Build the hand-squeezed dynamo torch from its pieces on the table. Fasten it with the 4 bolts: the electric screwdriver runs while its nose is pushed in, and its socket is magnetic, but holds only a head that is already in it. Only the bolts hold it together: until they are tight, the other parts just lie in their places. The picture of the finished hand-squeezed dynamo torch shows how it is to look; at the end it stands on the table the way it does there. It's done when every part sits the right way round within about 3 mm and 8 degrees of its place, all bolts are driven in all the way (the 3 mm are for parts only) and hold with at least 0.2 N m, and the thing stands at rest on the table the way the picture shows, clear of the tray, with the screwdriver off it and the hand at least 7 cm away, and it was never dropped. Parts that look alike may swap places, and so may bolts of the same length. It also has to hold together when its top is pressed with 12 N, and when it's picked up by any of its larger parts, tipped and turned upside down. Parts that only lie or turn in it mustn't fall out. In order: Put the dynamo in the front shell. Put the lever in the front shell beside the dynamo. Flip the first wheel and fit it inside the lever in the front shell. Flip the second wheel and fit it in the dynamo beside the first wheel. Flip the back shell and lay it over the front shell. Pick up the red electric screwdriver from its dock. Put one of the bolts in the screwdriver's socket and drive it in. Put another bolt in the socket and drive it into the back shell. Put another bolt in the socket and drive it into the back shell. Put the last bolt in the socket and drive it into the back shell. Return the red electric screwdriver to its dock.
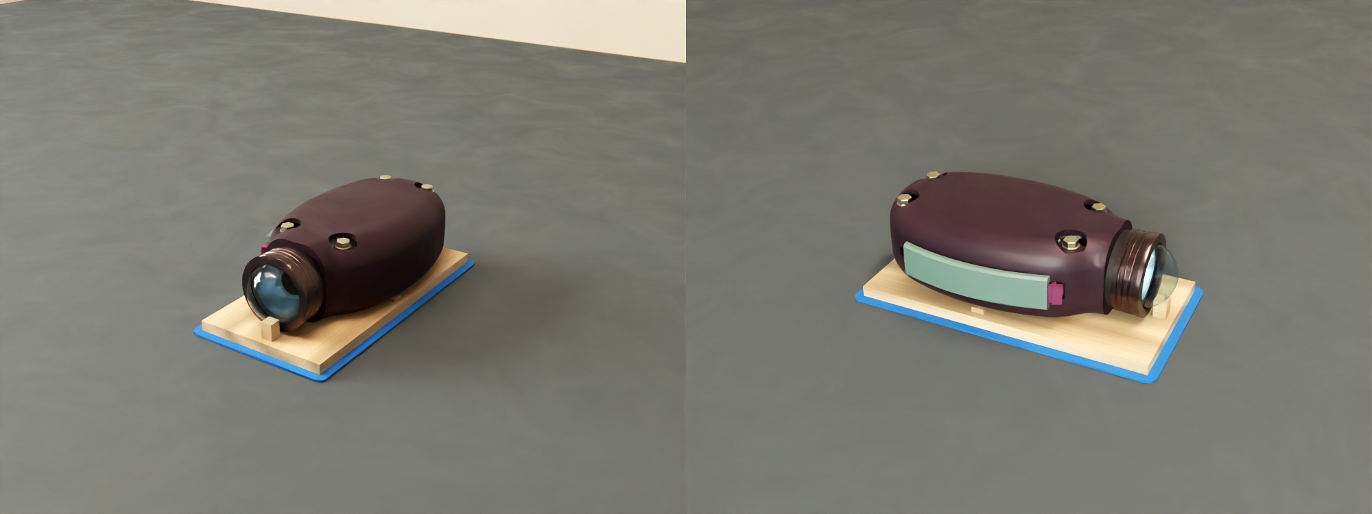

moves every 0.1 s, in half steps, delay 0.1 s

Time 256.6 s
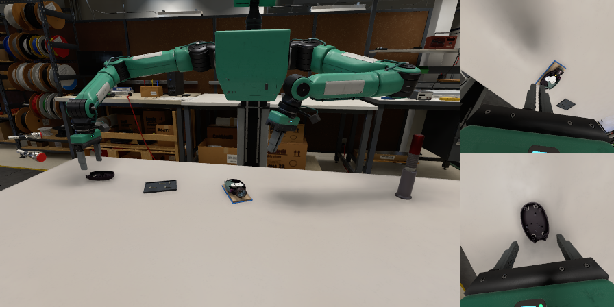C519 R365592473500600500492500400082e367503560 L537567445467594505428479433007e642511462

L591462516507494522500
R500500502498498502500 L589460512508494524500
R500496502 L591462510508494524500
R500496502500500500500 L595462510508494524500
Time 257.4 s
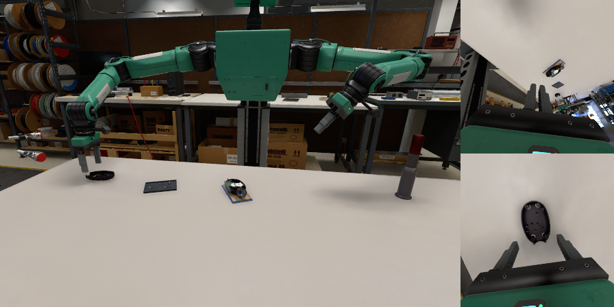C519 R365594473500600500497500400082e367504559 L575551450438578510444466425007e679499501

L553474513505498514500
L543478509505498510500
L532482506502500506500
L522486507502500504500
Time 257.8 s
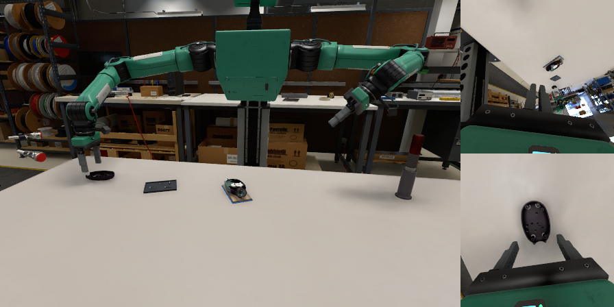C519 R365594473500600500497500400082e367504559 L586546452431572511449463422007e684493514

L512494505
hold
hold
L500498502
hold
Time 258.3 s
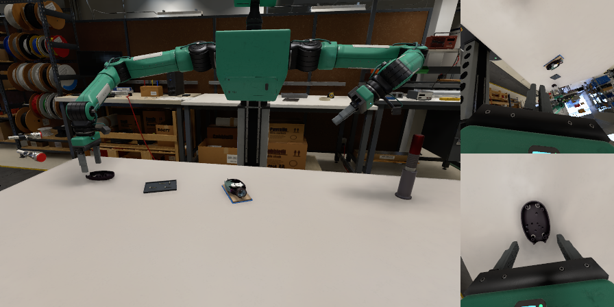C519 R365594473500600500497500400082e367504559 L588545452430571512449463422007e685492517

hold
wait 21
R504502502
R508508499
R510516499
